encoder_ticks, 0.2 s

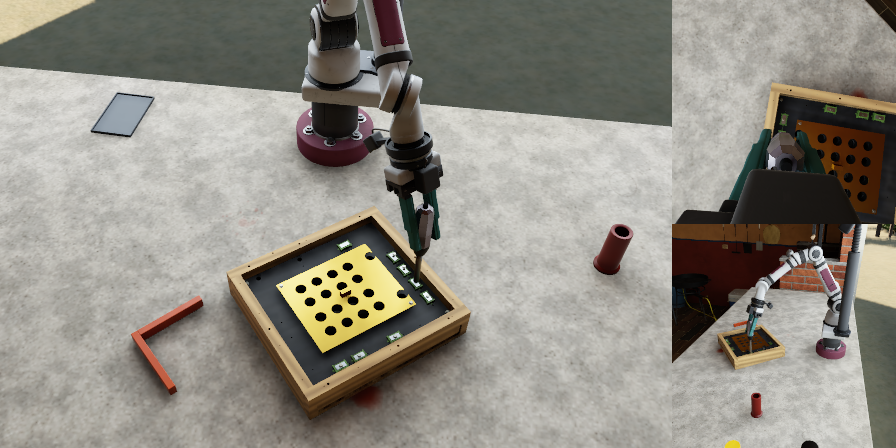R joints -23 24 104 3 40 -42, 418 207 177, 24 25 -94, 70 -71 -1, 29. Camera 1135 170 966, -67 -10 -73, -15 99 0
1792,2318,3230,2082,2501,1566,29

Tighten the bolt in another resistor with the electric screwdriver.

1795,2324,3231,2093,2501,1555,0
